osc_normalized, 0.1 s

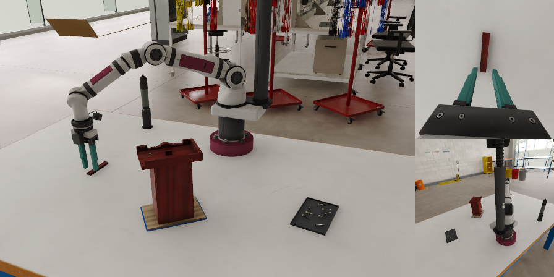R 376 -377 33, -1 1 -100, 4 100 1, 33. Camera 1274 463 649, -83 -37 -41, -40 92 -2

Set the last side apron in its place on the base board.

[0.002, -0.001, -0.035, 0.003, -0.007, 0.000, 0.15]
